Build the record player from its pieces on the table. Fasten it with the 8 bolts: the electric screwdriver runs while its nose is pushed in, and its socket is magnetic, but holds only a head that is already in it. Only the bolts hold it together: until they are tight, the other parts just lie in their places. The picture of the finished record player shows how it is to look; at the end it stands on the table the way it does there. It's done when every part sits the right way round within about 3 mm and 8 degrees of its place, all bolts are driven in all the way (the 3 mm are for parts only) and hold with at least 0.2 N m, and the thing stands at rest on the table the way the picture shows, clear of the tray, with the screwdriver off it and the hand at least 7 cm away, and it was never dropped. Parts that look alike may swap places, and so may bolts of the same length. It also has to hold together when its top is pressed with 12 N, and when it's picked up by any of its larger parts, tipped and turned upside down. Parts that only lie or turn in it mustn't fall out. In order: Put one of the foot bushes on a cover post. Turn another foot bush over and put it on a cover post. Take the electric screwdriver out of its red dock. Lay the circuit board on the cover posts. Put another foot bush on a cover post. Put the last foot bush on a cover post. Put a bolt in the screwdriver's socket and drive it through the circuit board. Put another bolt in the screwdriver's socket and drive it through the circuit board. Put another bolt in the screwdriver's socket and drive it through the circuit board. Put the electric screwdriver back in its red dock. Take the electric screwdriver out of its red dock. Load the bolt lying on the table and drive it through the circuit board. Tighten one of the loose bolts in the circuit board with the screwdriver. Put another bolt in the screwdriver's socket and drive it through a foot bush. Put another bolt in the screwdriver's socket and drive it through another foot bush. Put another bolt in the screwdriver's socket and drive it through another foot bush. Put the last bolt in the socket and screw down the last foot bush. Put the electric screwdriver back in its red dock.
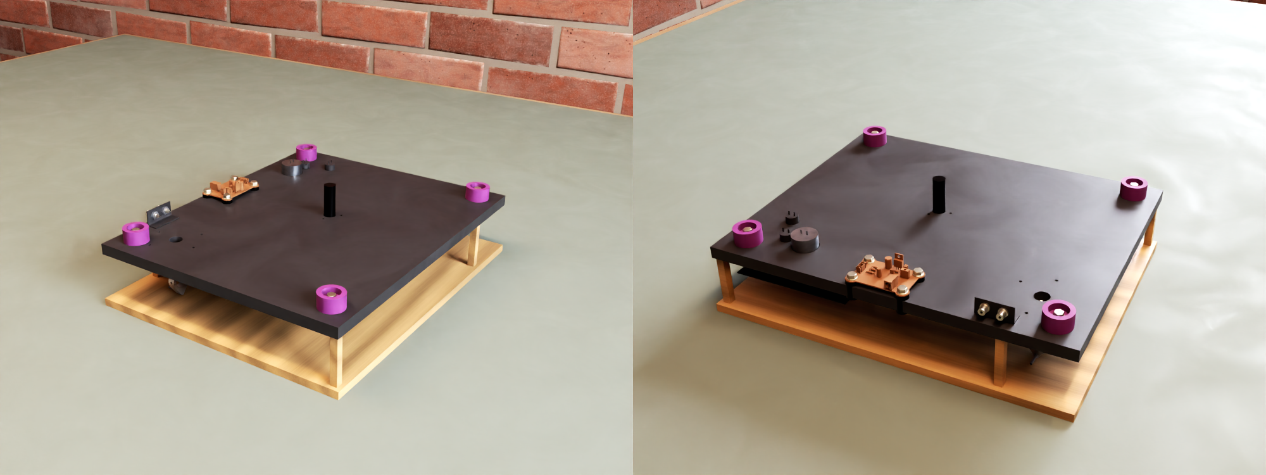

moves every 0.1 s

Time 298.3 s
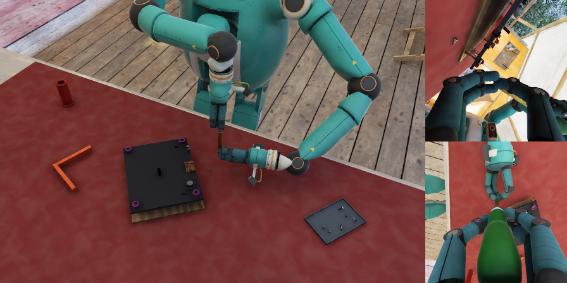C545 R505675444499600503483503401018t500482645i512520646m488515647e454624496 L505707443402500521487420442000t500504629i512497630m488497630e612666470

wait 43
Lt500497498i500502499
Lt500501499i500498500m500498499
Lt500508500i500492500m500492500
Lt500510501i500490501m500489501
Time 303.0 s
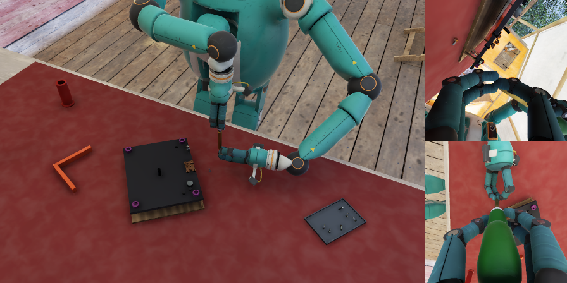C545 R505675444499600503483503401018t500482645i512520646m488515647e454624496 L505707443402500521487420442000t500506628i512495630m488495630e612666470

Lt500509501i500491501m500491501
hold
hold
hold
hold
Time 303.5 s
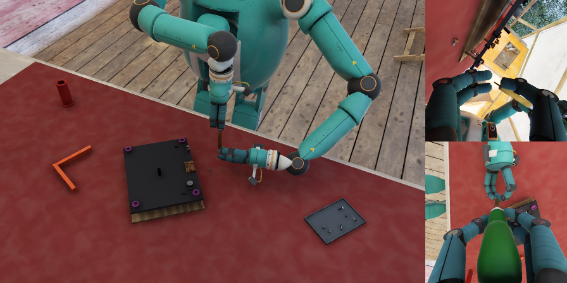C545 R505675444499600503483503401018t500482645i512520646m488515647e454624496 L505707443402500521487420442012t500515629i512486631m488486631e612666470

hold
hold
hold
hold
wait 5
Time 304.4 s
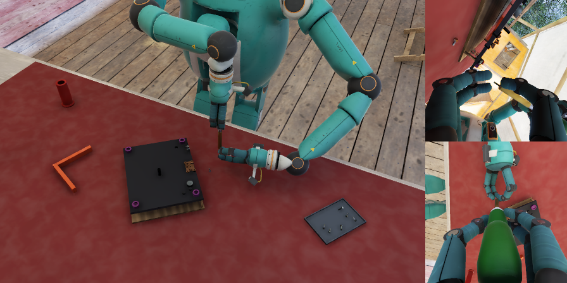C545 R505675444499600503483503401018t500482645i512520646m488515647e454624496 L505707443402500521488420442012t500515629i512486631m488486631e612666470

hold
hold
hold
hold
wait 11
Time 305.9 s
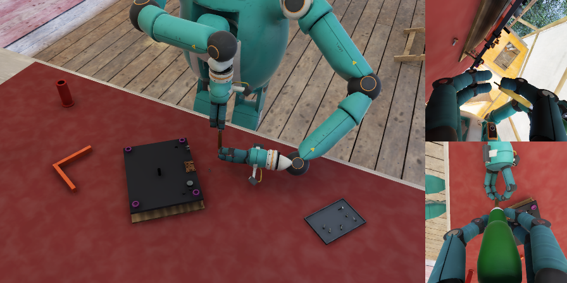C545 R505675444499600503483503401018t500482645i512520646m488515647e454624496 L505707443402500521488420442012t500515629i512486631m488486631e612666470

hold
hold
hold
hold
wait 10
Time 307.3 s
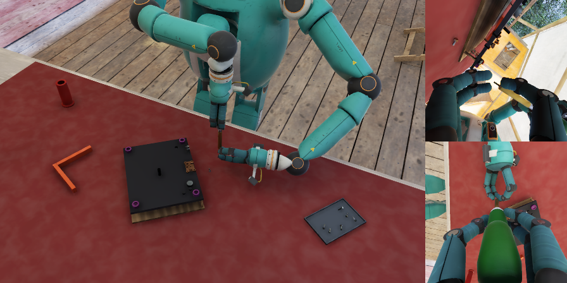C545 R505675444499600503483503401018t500482645i512520646m488515647e454624496 L505707443402500521488420442012t500515629i512486631m488486631e612666470

hold
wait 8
Ri500478491
hold
hold
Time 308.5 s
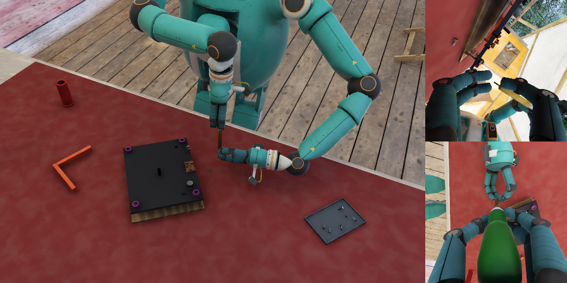C545 R505675444499600503483503401018t500482645i512520646m488515647e454624496 L505707443402500521488420442012t500515629i512486631m488486631e612666470

hold
hold
hold
hold
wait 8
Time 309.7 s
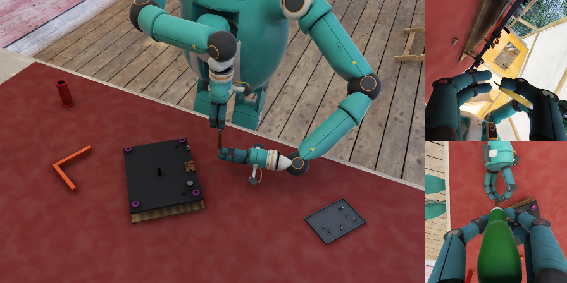C545 R505675444499600503483503401018t500482645i512520646m488515647e454624496 L505707443402500521488420442012t500515629i512486631m488486631e612666470

hold
hold
hold
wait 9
R500498500
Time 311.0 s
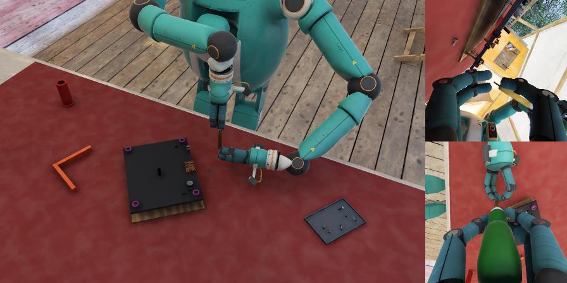C545 R505675444499600503483503401018t500482645i512520646m488515647e454624496 L505707443402500521488420442012t500515629i512486631m488486631e612666470

R500492500 L502500500
R498486500500499500500 L505501499
R488488499499491500500 L509501497
R475495497499482500500e478495502 L513501496501500499500t500499500
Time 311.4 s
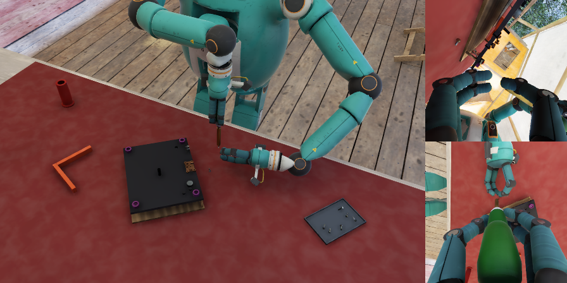C545 R503671444499600502489502401018t500482645i512520646m488515647e452622496 L507707443402500521488420442012t500515629i512486631m488486631e612666470

R463506496499475500500 L520501491505500494500t500497499i500502499m500502499
R458516497499471500500 L528502485511499488500t500495498i500504498m500504498
R465521498499476500500 L531503479518497481500t500494497i500505498m500505498
R476522499499483500500 L531506474524495475500t500496498
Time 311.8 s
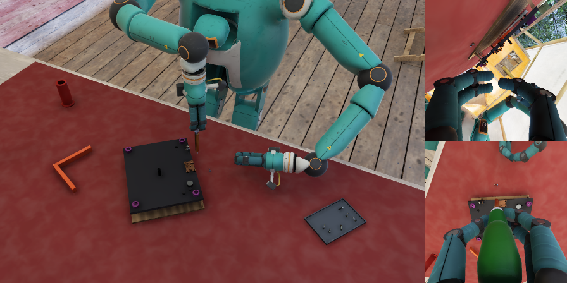C545 R487677442498600500527500404018t500482645i512520646m488515647e439625499 L518709436403514520476434429005t500511628i512489629m488489629e617656468

R489518500500491500500 L531506472525493472500t500502502i500499501m500499501
R496514500 L531506471525490472500
R500507500 L530505472524487472500
L530506472523485472500
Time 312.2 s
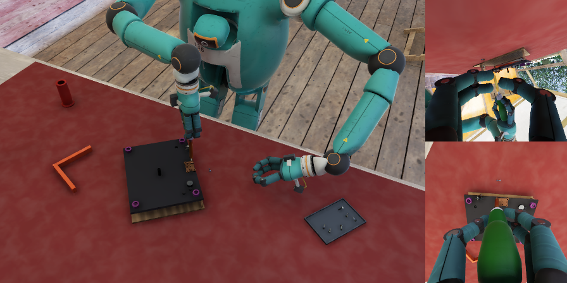C545 R483683442498600500535501406018t500482645i512520646m488515647e436629500 L532712424413547518469478407007t500512629i512488630m488488630e617639462

L531507472522482472500
L530508472521480473500e486474487
L530507472519478473500
L530507473516476473500
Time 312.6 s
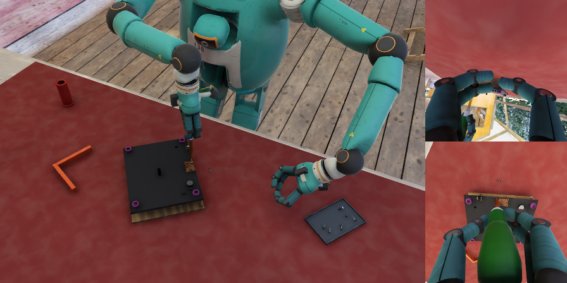C545 R484683442498600500534500406018t500482645i512520646m488515647e436629500 L546716411434574514498517401007t500513630i512488630m488488630e611628457

L530507475514474473500
L529507475512472474500
L528507474510471475500
L528508473507470475500
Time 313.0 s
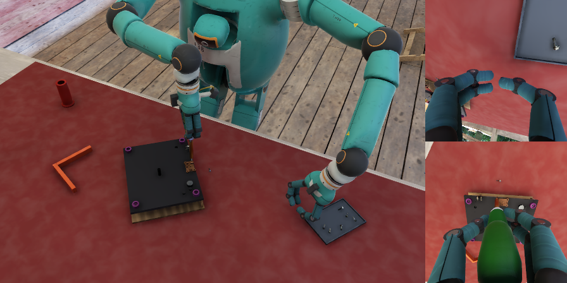C545 R484683442498600500534500406018t500482645i512520646m488515647e436629500 L560720399463592508546526415007t500513630i512488630m488488630e603622452

L528508472504469476500
L527509474502470477500
L523508479500474481500
L517506484498480486500
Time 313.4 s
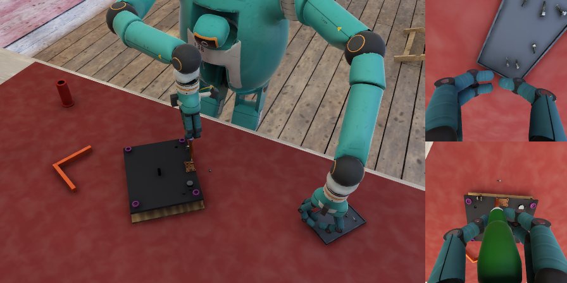C545 R484683442498600500534500406018t500482645i512520646m488515647e436629500 L573723388493600502583507445007t500513630i512488630m488488630e591622447

L509503491499489492500
hold
hold
L500501501
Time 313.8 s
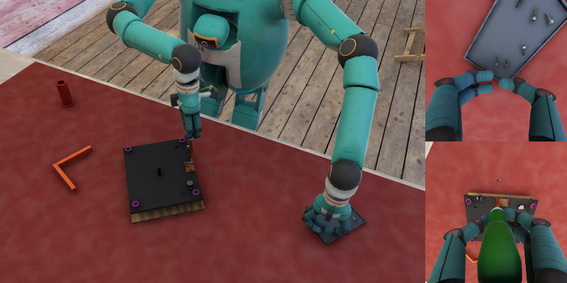C545 R484683442498600500534500406018t500482645i512520646m488515647e436629500 L575724385500600500588500453007t500513630i512488630m488488630e588624446

hold
hold
hold
hold
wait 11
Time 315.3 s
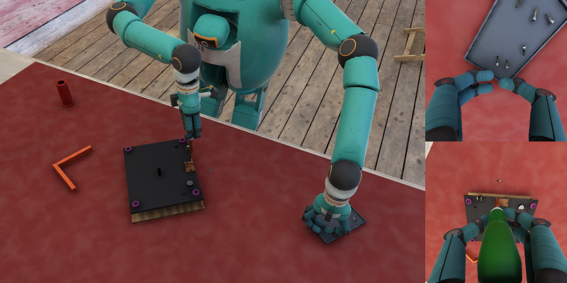C545 R484683442498600500534500406018t500482645i512520646m488515647e436629500 L575724385500600500588500453007t500513630i512488630m488488630e588624446

hold
hold
hold
hold
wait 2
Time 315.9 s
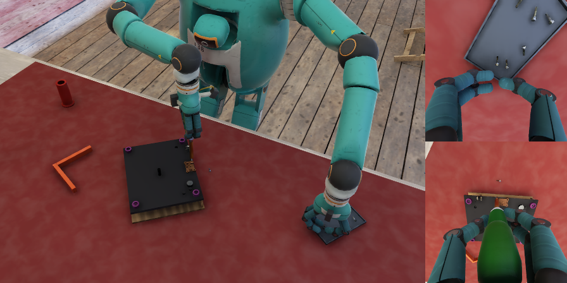C545 R484683442498600500534500406018t500482645i512520646m488515647e436629500 L575724385500600500588500453007t500513630i512488630m488488630e588624446

hold
hold
hold
hold
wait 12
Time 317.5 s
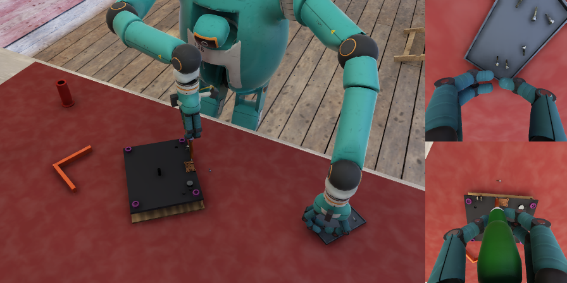C545 R484683442498600500534500406018t500482645i512520646m488515647e436629500 L575724385500600500588500453007t500513630i512488630m488488630e588624446

hold
hold
hold
hold
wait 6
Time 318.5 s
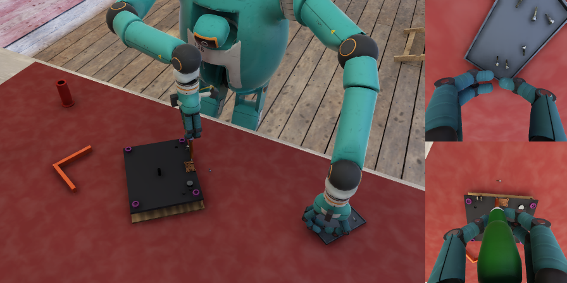C545 R484683442498600500534500406018t500482645i512520646m488515647e436629500 L575724385500600500588500453007t500513630i512488630m488488630e588624446

hold
hold
hold
hold
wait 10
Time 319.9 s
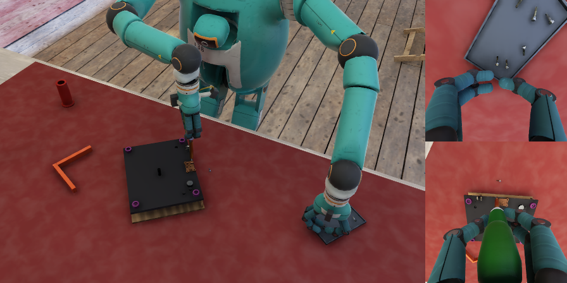C545 R484683442498600500534500406018t500482645i512520646m488515647e436629500 L575724385500600500588500453007t500513630i512488630m488488630e588624446

hold
hold
hold
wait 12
L501500501
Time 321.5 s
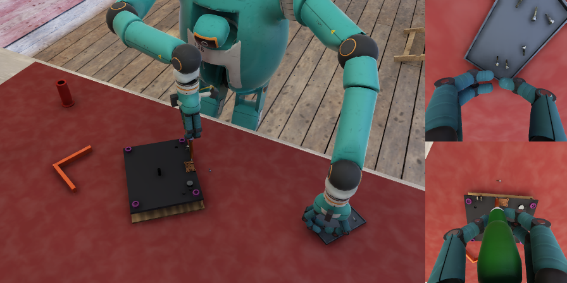C545 R484683442498600500534500406018t500482645i512520646m488515647e436629500 L575724385500600500588500453007t500513630i512488630m488488630e588624446

R500500500 L503503508500499500500
L507506515500498500500
R501501500 L509507517499498500500
R501502500 L509507516e517497507
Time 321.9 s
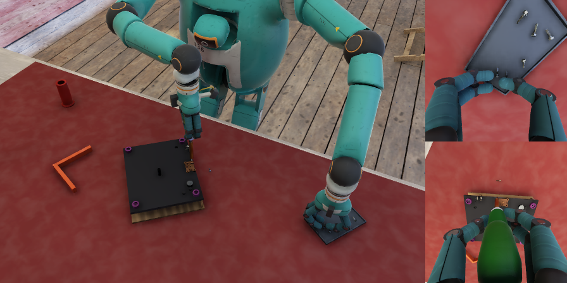C545 R484684442498600500534500406018t500482645i512520646m488515647e437629500 L578726391500600500589500455007t500513630i512488630m488488630e592621447

R500502500 L506506510500499500500
R500501499 L503506504
R500502500 L500507501
L500505500
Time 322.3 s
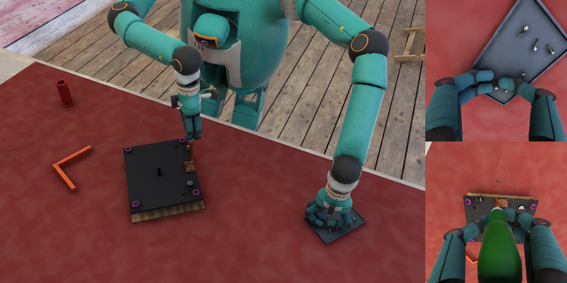C545 R484684442498600500535500406018t500482645i512520646m488515647e437629500 L579729393500600500590500456007t500513630i512488630m488488630e595622448

hold
hold
Lt500495500i500504500m500505500
hold
Li500505500
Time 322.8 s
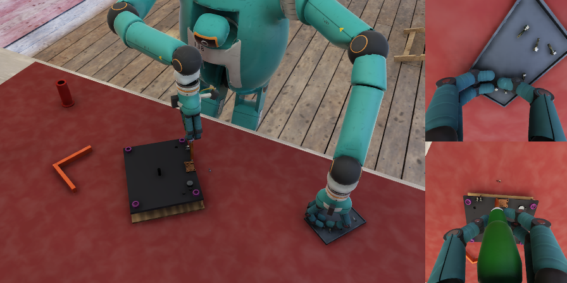C545 R484684442498600500534500406018t500482645i512520646m488515647e437629500 L579730393500600500590500456001t500509629i512491630m488491630e595623448

Lt500496500i500505500m500505500
Lt500501500i500499500m500500501
L500498500t500498498i500502499m500502499
L500496500t500497498i500502499m500502499
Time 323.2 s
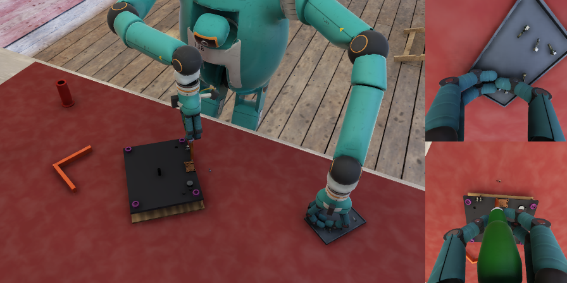C545 R484684442498600500534500406018t500482645i512520646m488515647e437629500 L579729394500600500590500456000t500507629i512493630m488494630e595622448

L499494500i500503499m500503498
L499494500
Lt500499500m500502500
hold
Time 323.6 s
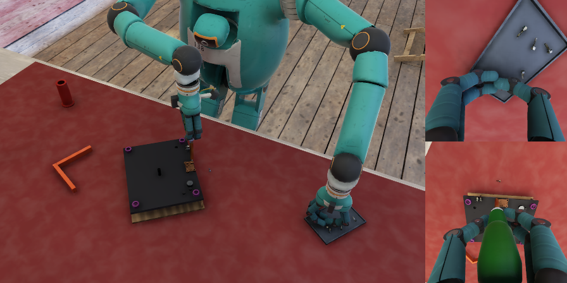C545 R484684442498600500534500406018t500482645i512520646m488515647e437629500 L579727393500600500590500456000t500505628i512495629m488496629e596621449

Lm500501500
hold
Lt500498499m500501499
hold
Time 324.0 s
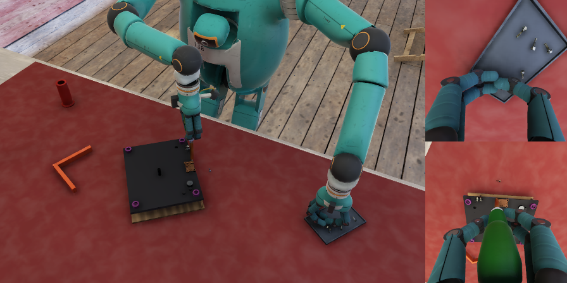C545 R484684442498600500534500406018t500482645i512520646m488515647e437629500 L579727393500600500590500456000t500505628i512495629m488496630e596621449

hold
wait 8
R500499499
R500497499
hold
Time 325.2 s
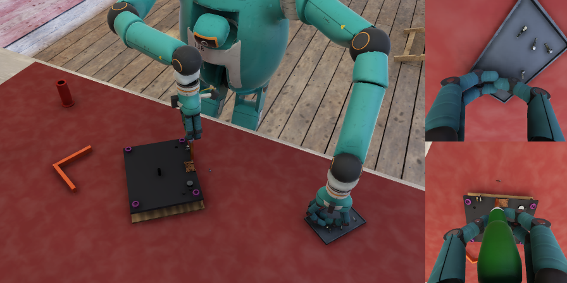C545 R484684442498600500534501406018t500482645i512520646m488515647e437629500 L579727393500600500590500456000t500505628i512495629m488496630e596621449

R500499500499500500500
R499501500
R499502500
R500502500
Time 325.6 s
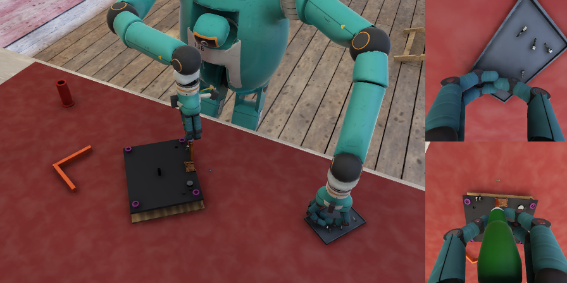C545 R484684442498600499534500406018t500482645i512520646m488515647e437629500 L579727393500600500590500456000t500505628i512495629m488496630e596621449

hold
hold
L500500500
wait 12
R500500500
R500498500
R500497501
hold
R501499500
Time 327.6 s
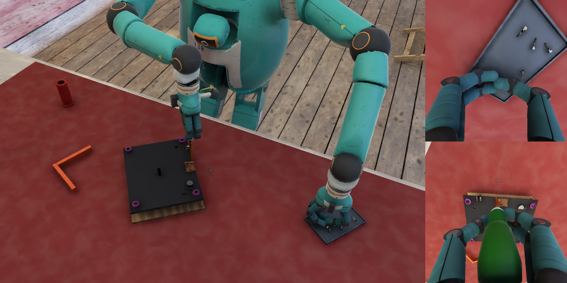C545 R484684442498600499534500406018t500482645i512520646m488515647e437629500 L579727393500600500590500456000t500505628i512495629m488496630e596621449

R501501500
R500502500
hold
R500500500
hold
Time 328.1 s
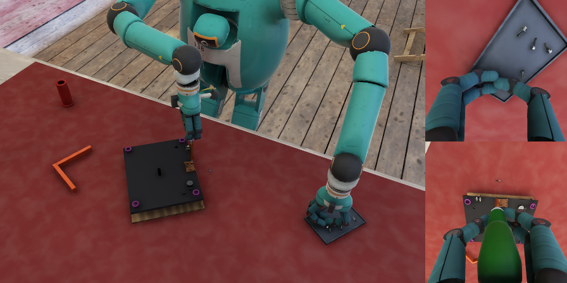C545 R484684442498600499534500406018t500482645i512520646m488515647e437629500 L579727393500600500590500456000t500505628i512495629m488496630e596621449

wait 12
R500498500
R500496500
R500497500
R500500501
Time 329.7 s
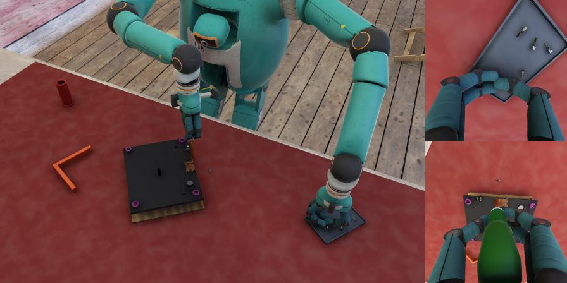C545 R484684442498600499534500406018t500482645i512520646m488515647e437629500 L579727393500600500590500456000t500505628i512495629m488496630e596621449

R500503501
R500503500
hold
hold
hold
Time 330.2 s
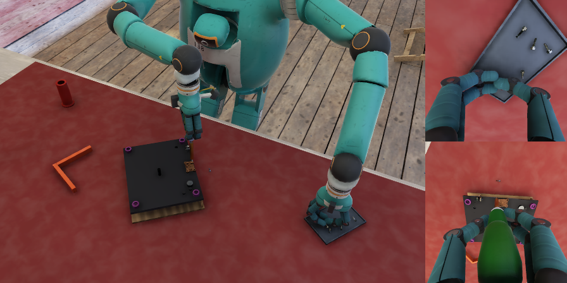C545 R484684442498600499534500406018t500482645i512520646m488515647e437629500 L579727393500600500590500456000t500505628i512495629m488496630e596621449

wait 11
R500500500
R500498500
R500497500
hold
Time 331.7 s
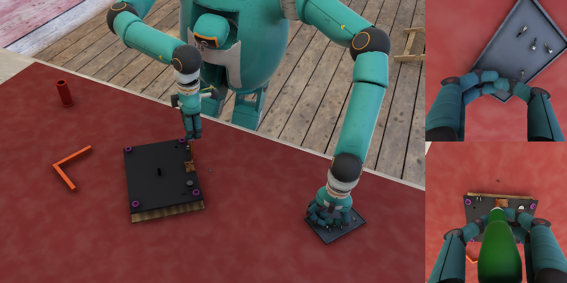C545 R484684442498600499534500406018t500482645i512520646m488515647e437629500 L579727393500600500590500456000t500505628i512495629m488496630e596621449

hold
R500501499
R500502499
hold
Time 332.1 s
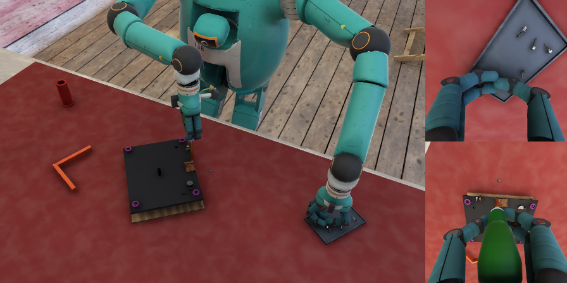C545 R484684442498600499534500406018t500482645i512520646m488515647e437629500 L579727393500600500590500456000t500505628i512495629m488496630e596621449

hold
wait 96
R500499500
R499497501
hold
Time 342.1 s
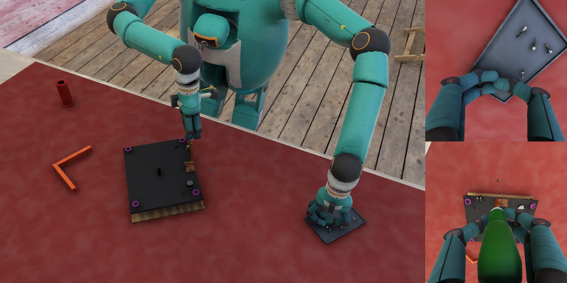C545 R484684442498600499534500406018t500482645i512520646m488515646e437629500 L579727393500600500590500456000t500505628i512495629m488496630e596621449

R500499500
R500501500
R500502500
R500502500
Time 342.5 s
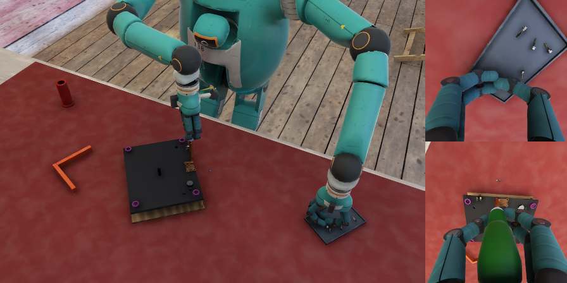C545 R484685442498600499534500406018t500482645i512520646m488515646e436629500 L579727393500600500590500456000t500505628i512495629m488496630e596621449

hold
hold
hold
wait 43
R500500500
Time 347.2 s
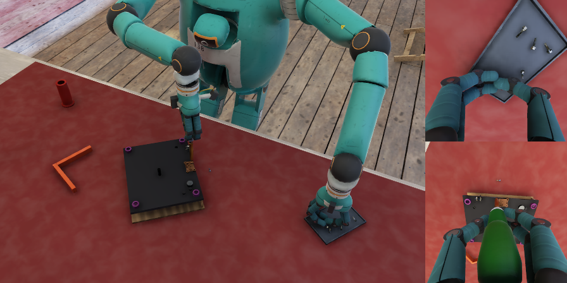C545 R484685442498600499534500406018t500482645i512520646m488515646e437630500 L579727393500600500590500456000t500505628i512495629m488496630e596621449

R500501499
R500503499
R500503500
R500502500
